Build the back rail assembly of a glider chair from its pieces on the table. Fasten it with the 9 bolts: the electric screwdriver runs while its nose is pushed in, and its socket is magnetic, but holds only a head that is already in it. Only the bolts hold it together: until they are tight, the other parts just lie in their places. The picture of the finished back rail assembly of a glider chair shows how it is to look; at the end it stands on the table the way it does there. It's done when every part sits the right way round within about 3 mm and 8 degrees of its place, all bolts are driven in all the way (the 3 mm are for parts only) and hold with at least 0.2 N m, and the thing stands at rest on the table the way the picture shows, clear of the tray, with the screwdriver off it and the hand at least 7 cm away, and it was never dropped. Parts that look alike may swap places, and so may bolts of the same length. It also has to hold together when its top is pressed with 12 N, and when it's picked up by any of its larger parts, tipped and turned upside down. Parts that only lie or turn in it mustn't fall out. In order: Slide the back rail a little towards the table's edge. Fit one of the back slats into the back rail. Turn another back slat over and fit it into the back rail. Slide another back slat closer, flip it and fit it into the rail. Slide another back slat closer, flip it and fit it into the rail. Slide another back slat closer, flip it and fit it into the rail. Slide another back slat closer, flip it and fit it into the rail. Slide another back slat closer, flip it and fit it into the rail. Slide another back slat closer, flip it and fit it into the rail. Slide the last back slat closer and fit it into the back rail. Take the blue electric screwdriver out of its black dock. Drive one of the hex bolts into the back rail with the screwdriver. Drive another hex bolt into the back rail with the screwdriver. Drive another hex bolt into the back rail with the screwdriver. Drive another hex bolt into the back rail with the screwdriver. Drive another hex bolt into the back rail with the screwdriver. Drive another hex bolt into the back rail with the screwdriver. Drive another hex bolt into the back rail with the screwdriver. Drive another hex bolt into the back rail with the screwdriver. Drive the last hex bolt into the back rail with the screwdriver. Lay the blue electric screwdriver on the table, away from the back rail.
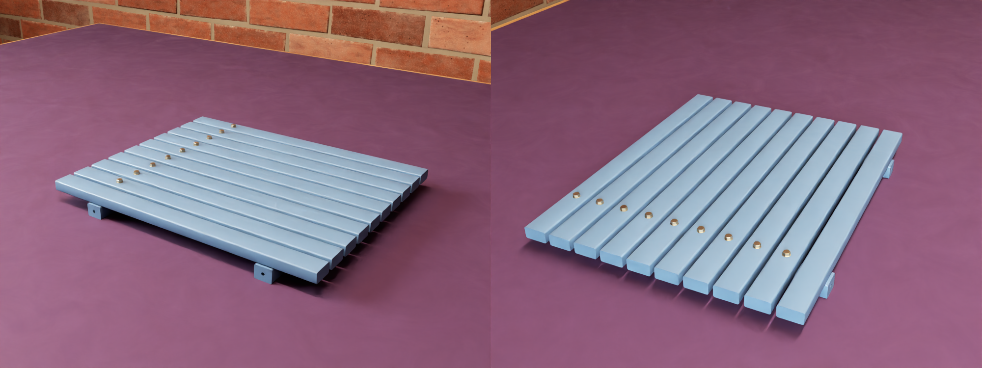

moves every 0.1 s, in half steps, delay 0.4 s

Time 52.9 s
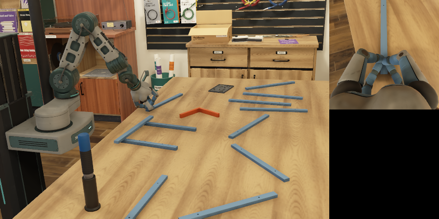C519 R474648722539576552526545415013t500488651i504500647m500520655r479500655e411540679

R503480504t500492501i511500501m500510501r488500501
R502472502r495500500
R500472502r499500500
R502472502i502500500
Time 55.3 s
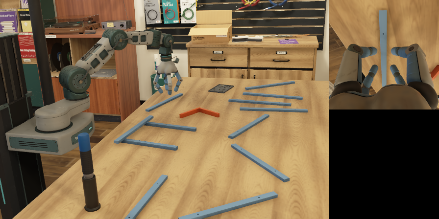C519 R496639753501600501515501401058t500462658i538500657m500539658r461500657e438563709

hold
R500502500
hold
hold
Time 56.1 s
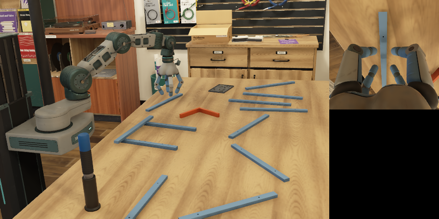C519 R497642754500600500515500401058t500462658i538500657m500539658r461500657e441567711

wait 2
R500500500
R500510502
R501520504500498500500
R501528504
R503528504
R499526504
R500522502
R500514500
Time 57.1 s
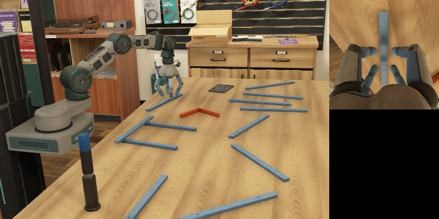C519 R498644755500600500516500401058t500462658i538500657m500539658r461500657e441568711

R500510498
R500508500
hold
R500504500
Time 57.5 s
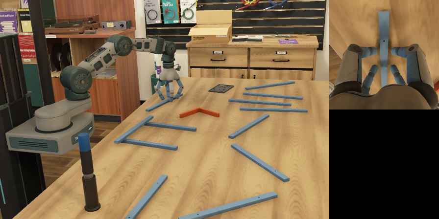C519 R498650755500600500516500401058t500462658i538500657m500539658r461500657e442570712

hold
Rt500499500
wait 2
R500502500
R500498500t500499500
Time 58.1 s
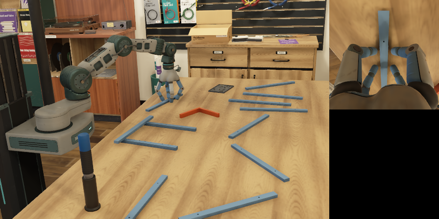C519 R498651755500600500516500401058t500462657i538500657m500539658r461500657e442571712

R500494500m500499500
hold
Rm500499500
Rt500504500i497500500m500496500r503500500
Rt500505500i495500500m500495500r505500500
Rt500505500m500495500
Rt500505500i495500500m500495500r505500500
Rt500505500i495500500m500495500r505500500
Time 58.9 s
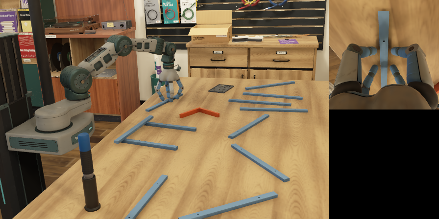C519 R498650755500600500516500401058t500461658i538500657m500538658r461500657e442570712

Rt500505500i495500500m500495500r505500500
Rt500505500i495500500m500495500r505500500
Rt500505500i495500500m500495500r505500500
Rt500505500i495500500m500495500r505500500
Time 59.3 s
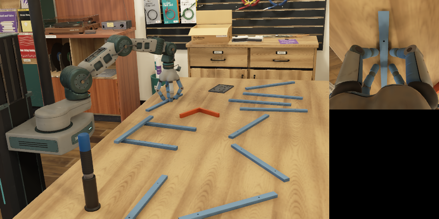C519 R498650755500600500516500401046t500467658i533500657m500532657r467500657e442570712

Rt500505500i495500500m500495500r505500500
Rt500500499i495500500m500499500r505500500
Rt500503499i497500499m500496499r503500499
Rt500507497i490500496m500489495r509500496
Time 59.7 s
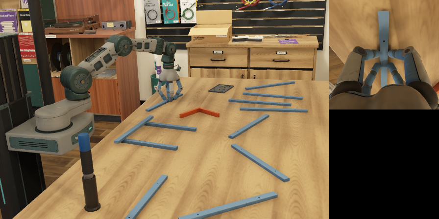C519 R498650755500600500516500401034t500473658i527500657m500527658r473500657e442570712

Rt500512495i484500492m500482491r516500492
Rt500507497i490500495m500488495r511500495
Rt500503499i497500498m500496498r504500498
Rt500503499i496500498m500495498r505500498
Rt500504499i494500498m500493498r506500498
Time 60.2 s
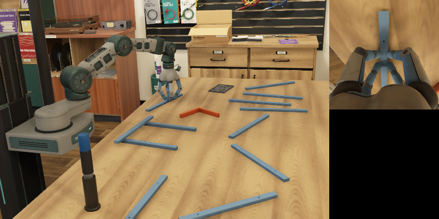C519 R498650755500600500516500401028t500476657i523500657m500523657r476500657e442570712

Rt500505498i493500497m500492497r508500497
Rt500506498i492500497m500491496r509500496
Rt500506497i491500495m500490495r510500495
Rt500507497i490500495m500489495r511500495
Rt500508496i488500494m500487494r512500494
Rt500509496i487500494m500486493r513500493
Ri486500493r514500493
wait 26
R500502500
R500498500
R500490500
R498478500
R498468500e492494501
R498458498
R497456492
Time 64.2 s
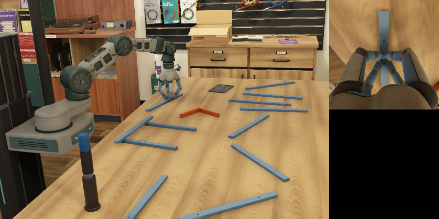C519 R498649755500600500516500401022t500479656i520500656m500520656r479500656e442570712

R495462473500498500500
R490474454
R482484433500496500500
R479494417498496500500
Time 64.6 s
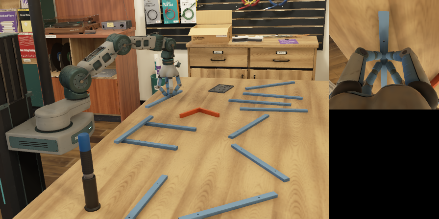C519 R498643755500600500516500401022t500479656i520500656m500520656r479500656e441568712

R476498406498494500500
R476500402
R477500398500496502500
R475500398500496502500e467468455
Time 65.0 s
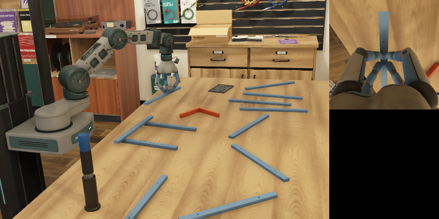C519 R496638746500600500518500402022t500479656i520500656m500520656r479500656e436559706

R475498398498494502500
R475498400
R477498400498496502500
R477500400498496502500
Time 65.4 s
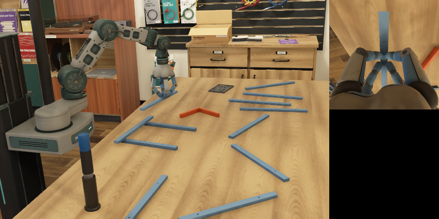C519 R491638726501600500521500402022t500479656i520500656m500520656r479500656e429549696

R476500402498494500500
R475500400
R477498398500496502500
R477498400500494502500
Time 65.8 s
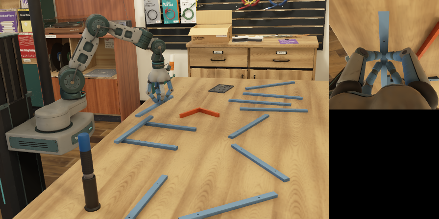C519 R485638705500600500525500403022t500479656i520500656m500520656r479500656e422543687

R476500402
R476500406498496502500
R480500417498496502500
R485500431
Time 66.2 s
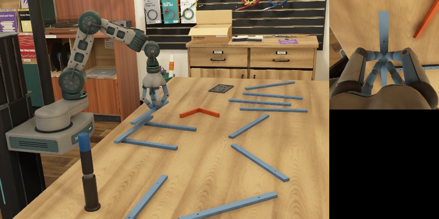C519 R480638684501600500528500404022t500479656i520500656m500520656r479500656e416538679

R487500444500498500500
R490502456
R494506469
R494512481498500502500
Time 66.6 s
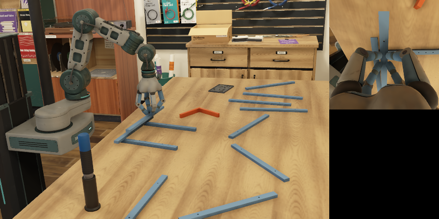C519 R476638664500600500532500405022t500479656i520500655m500520656r479500656e414536673

R497512490
R499510496m500486493
R500508498
R500506500
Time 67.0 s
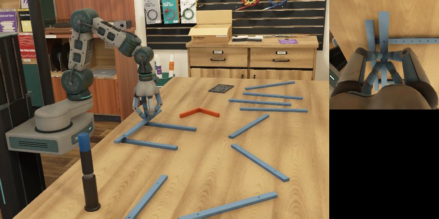C519 R473639655500600501533500406022t500479656i520500655m500520656r479500656e414536670

hold
hold
hold
hold
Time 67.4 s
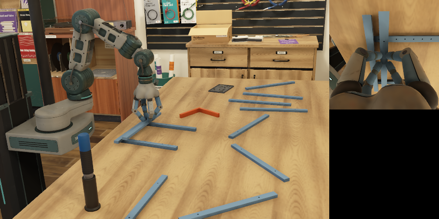C519 R473641653500600500533500406021t500479656i520500655m500520656r479500656e415536669

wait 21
R498500500502500502500
R494500499505500505500
R492502499505500505500
R492502501505500505500e504506499
R492502501505500507500
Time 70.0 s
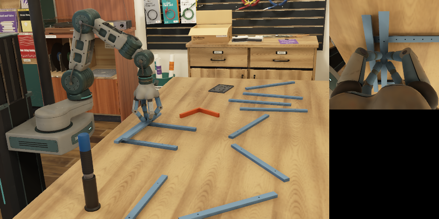C519 R473641653500600500533500406021t500479656i520500655m500520656r479500656e415536669

R492500501505500507500
R494500499505500505500
R494502501
R496504501504500502500
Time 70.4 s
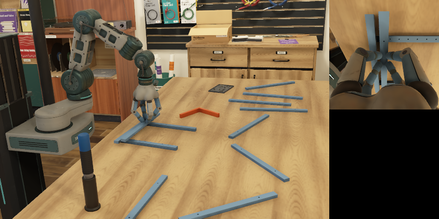C519 R471642653496600504533505406021t500479656i520500655m500520656r479500656e416536668

R498506500502500502500
R500506498
R500504500
hold
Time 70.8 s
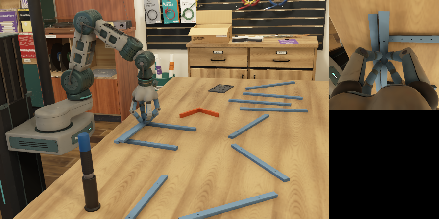C519 R470642654493600507533509406021t500479656i520500655m500520656r479500656e417537667

R500500500
hold
hold
hold
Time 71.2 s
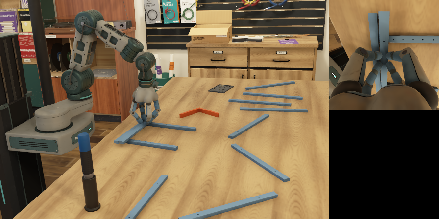C519 R470643654492599508533510406021t500479656i520500655m500520656r479500656e418537667

R500500500t500508496i488500494m500487494r512500494
Rt500506497i491500495m500490495r510500495
R498502500t500505498i492500496m500491496r508500496
R498504500t500504498i494500497m500493497r507500497
R500504500t500504499i495500498m500494497r506500497
Rt500503499r505500498
Ri496500498m500495498
Rr504500498
hold
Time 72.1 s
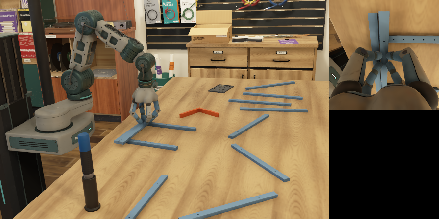C519 R470644654492599507533510406022t500479656i520500655m500520656r479500656e419537667

Rt500502499i497500499m500496498
hold
hold
hold
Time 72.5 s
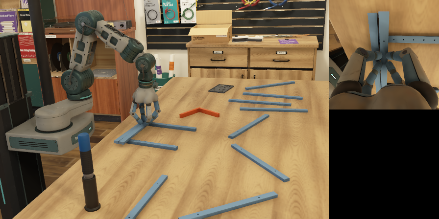C519 R470644654492599507533510406022t500479656i520500655m500520656r479500656e419537667

hold
Rt500501500i499500500m500498499r502500500
Rt500500501i501500500m500499500r501500500
Rm500500499r499500500
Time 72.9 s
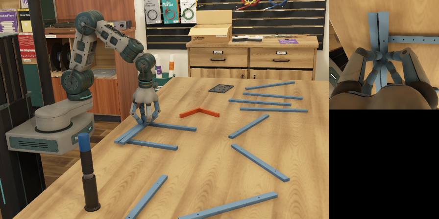C519 R470644654492599507533510406022t500479656i520500656m500520656r479500656e419537667

Rt500499500m500501500r499500500
Rt500498500i502500501r498500501
Rt500495500i505500501m500505501r495500501
Rt500493501i508500502m500508502r493500502
Rt500494501m500508502r493500501
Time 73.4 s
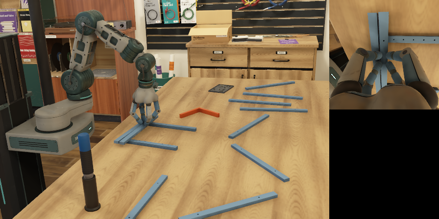C519 R470644654492599507533510406022t500479657i521500656m500520656r479500656e419537667

Ri505500501m500506501
Rt500498500
hold
hold
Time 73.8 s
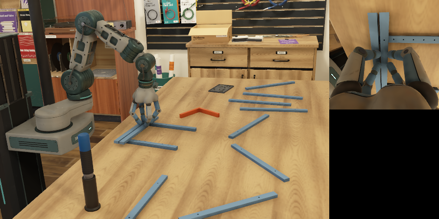C519 R470644654492599507533510406033t500473657i526500657m500525657r474500657e419537667

Rt500498500i502500500m500502500r498500500
R500498500t500499500i501500500m500501500r499500500
R500496500t500497500i503500500m500503500r497500500
R500494500t500499500i501500500m500501500r499500500
R498490500t500497500i503500500m500503500r497500500
R498484500t500499500i501500500m500501500r499500500
R498480500t500497500i503500500m500503500r497500500
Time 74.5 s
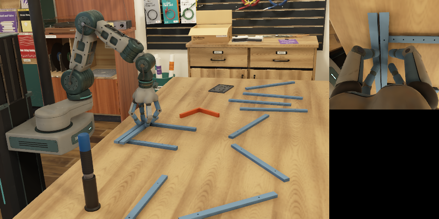C519 R470644654492599507533510406042t500469658i530500658m500530658r470500658e419537667

R498480500498500498500t500499500i501500500m500501500r499500500
R496474499497500496500t500496500i505500500m500505500r495500500
R494468499495500495500t500499500i501500500m500501500r499500500
R492464499493500493500t500495500i506500500m500506500r494500500
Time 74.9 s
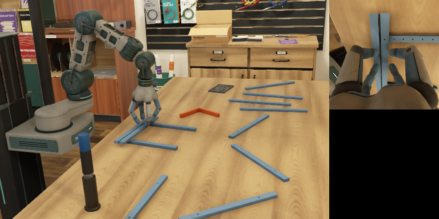C519 R469642654492599507533509406047t500467658i532500658m500533658r467500658e417537667

R492464499493500493500t500499500i501500500m500501500r499500500
R492468501493500495500t500495500i506500500m500505500r494500500
R494474499494500497500
R498482500496500498500
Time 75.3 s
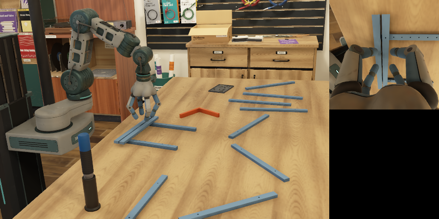C519 R469636654495600505533506406053t500464658i536500658m500536658r464500658e412535669

hold
hold
hold
hold
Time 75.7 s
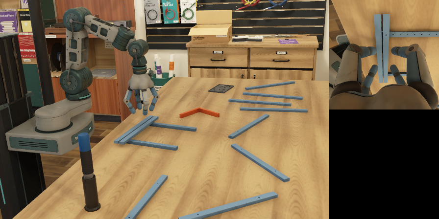C519 R467630654499600500533500406061t500460658i540500658m500540658r460500658e405534672

hold
hold
hold
hold
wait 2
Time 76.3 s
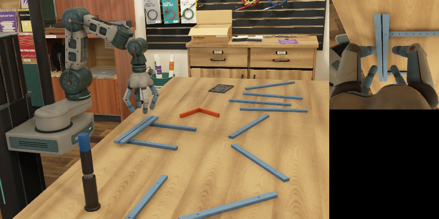C519 R467629653500600500533500406063t500459658i542500658m500541658r458500658e404534673

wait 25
E499500
E485500
E457501
E423501
E393501
E374501
E369501
E380501
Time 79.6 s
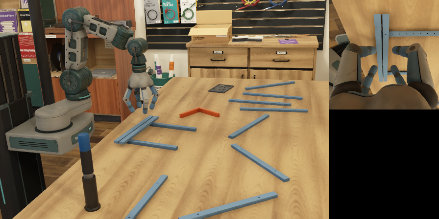C519 R467629653500600500533500406063t500459658i542500658m500541658r458500658e404534673

E406501
E442501
hold
hold
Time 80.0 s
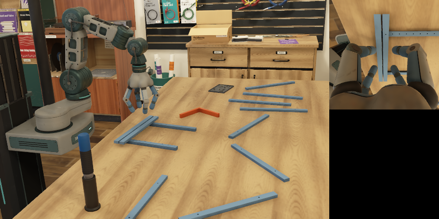C519 R467629653500600500533500406063t500459658i542500658m500541658r458500658e404534673

hold
hold
hold
hold
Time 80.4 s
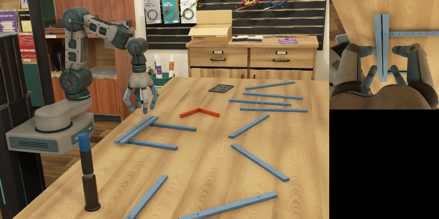C519 R467629653500600500533500406063t500459658i542500658m500541658r458500658e404534673

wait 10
R501500493
R502502482
R503504463
R505504448
R508504431i499500500r501500500
R509506415
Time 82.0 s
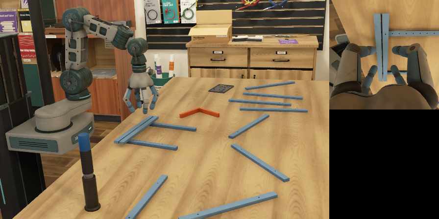C519 R468629653500600500533500406063t500459658i542500658m500541658r458500658e405534673

R509506404500498500500
R508508397
R508508394t500501500
R508508394500498500500
